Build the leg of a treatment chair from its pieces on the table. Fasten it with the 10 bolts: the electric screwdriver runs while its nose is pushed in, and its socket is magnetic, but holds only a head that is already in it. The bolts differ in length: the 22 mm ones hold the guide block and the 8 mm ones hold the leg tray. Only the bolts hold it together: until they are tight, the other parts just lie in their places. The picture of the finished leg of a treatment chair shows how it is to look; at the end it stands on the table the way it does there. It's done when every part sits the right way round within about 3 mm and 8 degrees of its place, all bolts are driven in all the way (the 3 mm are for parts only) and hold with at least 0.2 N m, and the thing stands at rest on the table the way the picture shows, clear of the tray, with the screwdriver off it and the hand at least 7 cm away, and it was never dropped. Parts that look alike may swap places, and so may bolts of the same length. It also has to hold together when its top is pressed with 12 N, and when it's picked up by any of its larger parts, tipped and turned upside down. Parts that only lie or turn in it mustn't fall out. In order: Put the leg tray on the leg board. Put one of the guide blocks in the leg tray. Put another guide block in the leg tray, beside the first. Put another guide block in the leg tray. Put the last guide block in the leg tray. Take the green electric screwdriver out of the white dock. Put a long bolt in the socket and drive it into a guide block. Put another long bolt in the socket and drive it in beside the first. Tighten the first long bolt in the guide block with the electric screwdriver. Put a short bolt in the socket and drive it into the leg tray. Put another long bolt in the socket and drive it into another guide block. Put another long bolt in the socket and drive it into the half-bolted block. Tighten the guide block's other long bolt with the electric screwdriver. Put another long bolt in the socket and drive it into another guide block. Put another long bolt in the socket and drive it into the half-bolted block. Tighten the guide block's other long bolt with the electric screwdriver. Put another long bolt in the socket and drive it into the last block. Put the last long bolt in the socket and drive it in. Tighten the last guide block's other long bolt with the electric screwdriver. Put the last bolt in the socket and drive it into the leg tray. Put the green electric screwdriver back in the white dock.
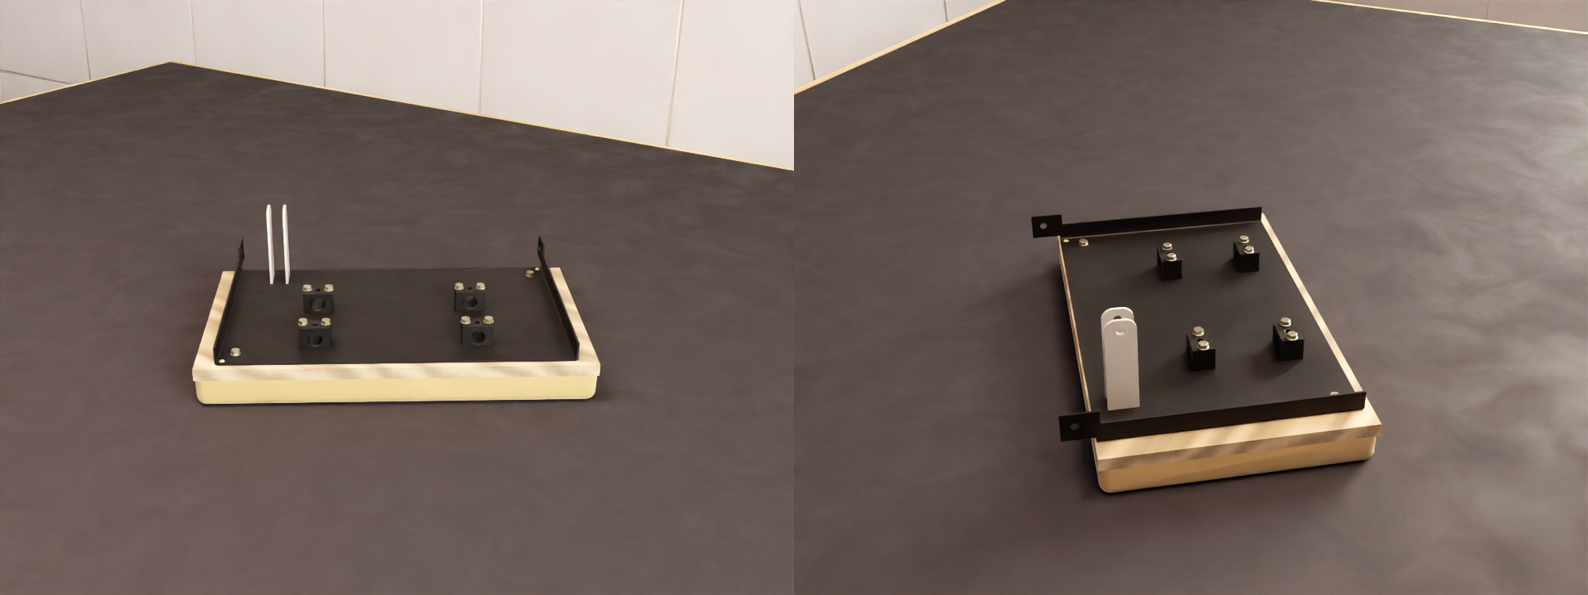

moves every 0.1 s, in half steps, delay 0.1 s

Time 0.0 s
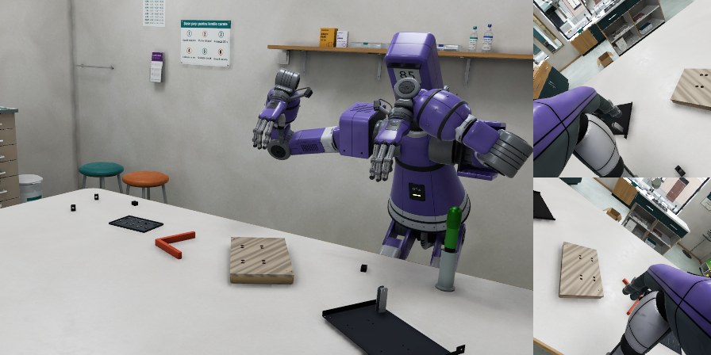C513 R507570668500600500449500414096t515488623i521606624m504606625r487607622e517581733 L578572586500600500551500586096t515512623i521394624m504394625r487393622e647553567

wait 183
R500500498
R497502492498498498500
R496504489497496494500e497506492
R493506483497494492500
R492506479495492493500e493508485
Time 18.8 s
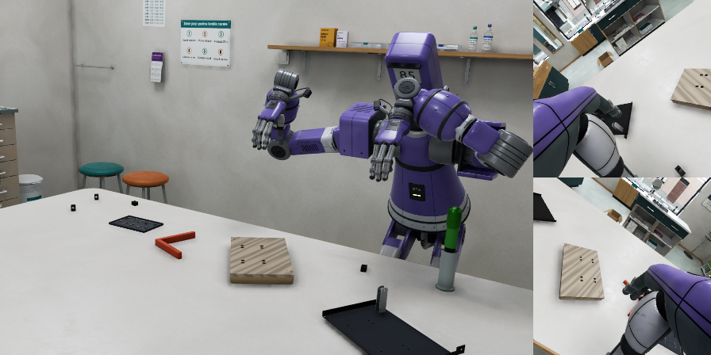C513 R507571666502600499450500413096t515488623i521606624m504606625r487607622e517582732 L578572586500600500551500586096t515512623i521394624m504394625r487393622e647554567

R491506473494490491500e493510483
R490508467492490489500e492512479
R487510462492488489500e492510477
R487512460492486489500e492512475
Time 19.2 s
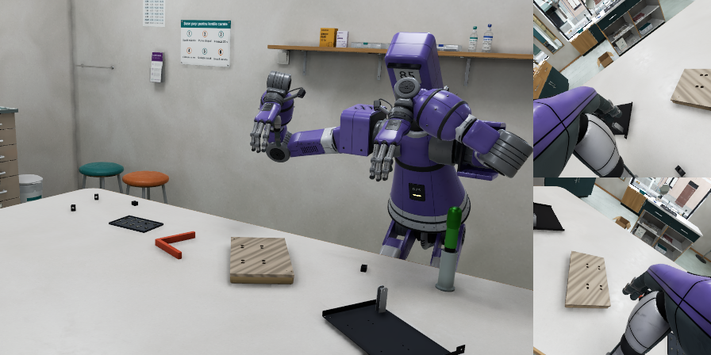C513 R505572660509599495456499410096t515488623i521606624m504606625r487607622e515584728 L578572586500600500551500586096t515512623i521394624m504394625r487393622e647554567

R488510453492486487500e489510471
R489512447492486487500e488510467
R488514441490486488500e488510464
R489514437490486488500e487510462
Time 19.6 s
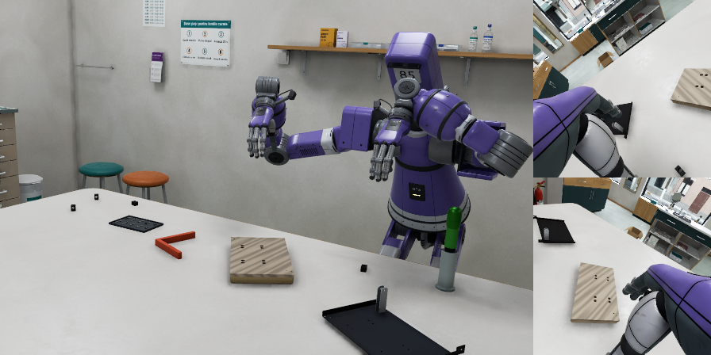C513 R503574650519598491466498406096t515488623i521606624m504606625r487607622e513585722 L578572586500600500551500586096t515512623i521394624m504394625r487393622e648553567

R491514435492486489500e487508458
R494512430492488491500e486504454
R498510427493488493500e485502450
R501510423495488495500
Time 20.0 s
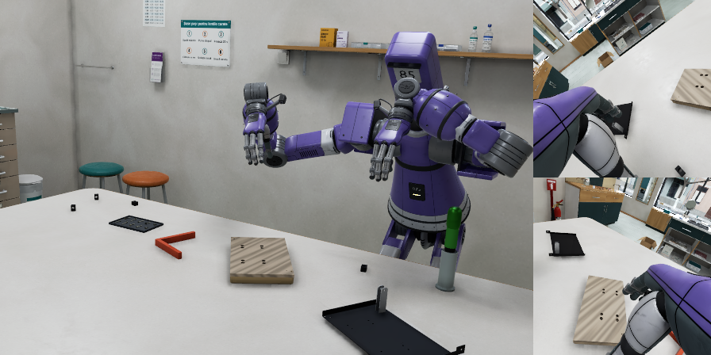C513 R502577636527595488475495403096t515488623i521606624m504606625r487607622e510585713 L578572586500600500551500586096t515512623i521394624m504394625r487393622e647553567

R505506424495490497500
R511502423498490500500e486490443
R515500422498490502500e488482443
R514498425501492506500e489474447
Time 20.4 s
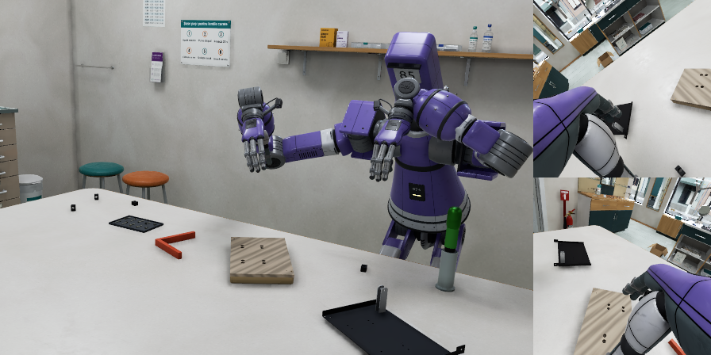C513 R503578620530595489483494402096t515488623i521606624m504606625r487607622e506583701 L578572586500600500551500586096t515512623i521394624m504394625r487393622e647553567

R514494429501492508500e490468451
R513494435502492510500e492464455
R512490437502494512500e495460456
R511488443502496514500e495458460
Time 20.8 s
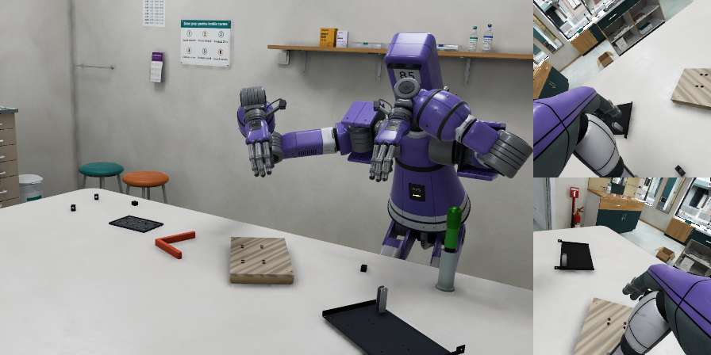C513 R505577606525597493490495401096t515488623i521606624m504606625r487607622e505575690 L578572586500600500551500586096t515512623i521394624m504394625r487393622e648553567

R506490450502498514500e496458466
R503488457503498516500e499458472
R500486464503500516500e500456476
R497486468503500516500e500458478
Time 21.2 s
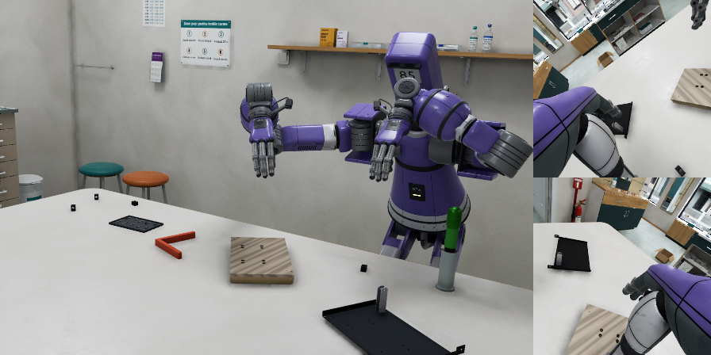C513 R506575596515599496492497400096t515488623i521606624m504606625r487607622e504566684 L578572586500600500551500586096t515512623i521394624m504394625r487393622e648553567

R494488475502502514500e501462482
R492486479502502514500e504466485
R493488483502502512500e504470489
R494490487502502510500
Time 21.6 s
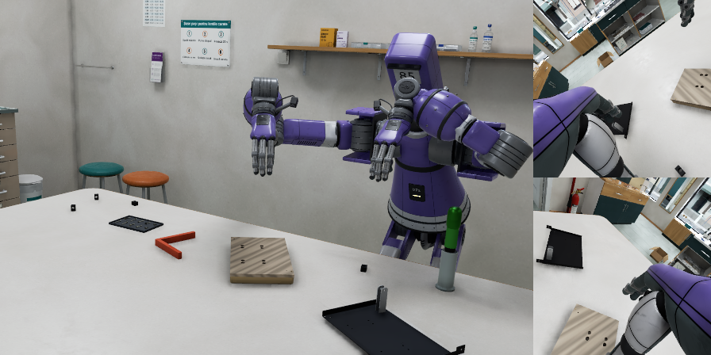C513 R504572592506600499491499400096t515488623i521606624m504606625r487607622e505561681 L578572586500600500551500586096t515512623i521394624m504394625r487393622e647553567

R494494491501502508500e501482496
R495496495501500506500
R496496499501500504500
hold
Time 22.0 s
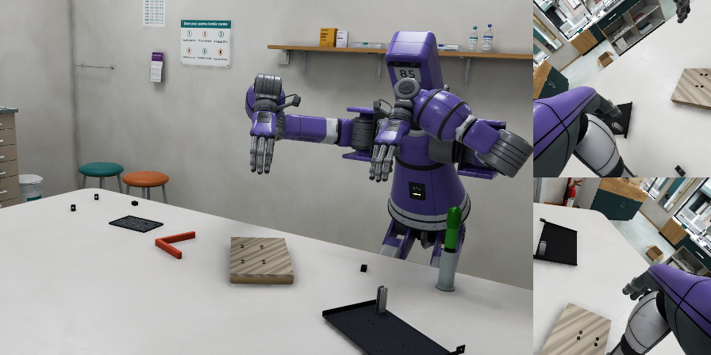C513 R503571589500600500491500400096t515488623i521606624m504606625r487607622e505557679 L578572586500600500551500586096t515512623i521394624m504394625r487393622e648553567

hold
hold
R500500498
hold
hold
